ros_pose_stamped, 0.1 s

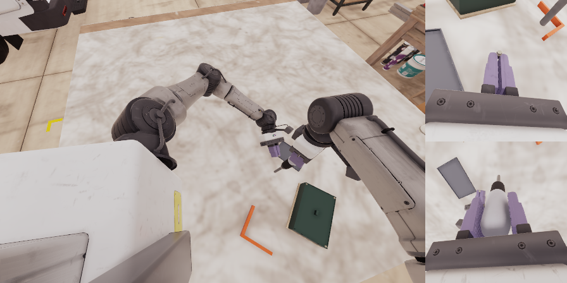R 445 163 1062, 9 -19 -98, -89 -46 1, 34. L 486 248 836, 12 -93 -35, -97 -18 15, 2. Base. Camera 167 60 1461, 5 42 -91, 99 -12 0
right_pose: {position: {x: 0.4454, y: 0.1631, z: 1.0616}, orientation: {x: 0.850, y: -0.516, z: 0.090, w: 0.059}}
right_gripper: {position: 0.0341}
left_pose: {position: {x: 0.4857, y: 0.2485, z: 0.8358}, orientation: {x: 0.659, y: -0.489, z: 0.398, w: 0.411}}
left_gripper: {position: 0.0019}
base: {forward: 0.0000, left: 0.0000, turn_left: 0.000}

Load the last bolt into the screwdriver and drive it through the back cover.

right_pose: {position: {x: 0.4458, y: 0.1629, z: 1.0627}, orientation: {x: 0.850, y: -0.516, z: 0.088, w: 0.057}}
right_gripper: {position: 0.0135}
left_pose: {position: {x: 0.4717, y: 0.2319, z: 0.8389}, orientation: {x: 0.562, y: -0.528, z: 0.442, w: 0.458}}
left_gripper: {position: 0.0029}
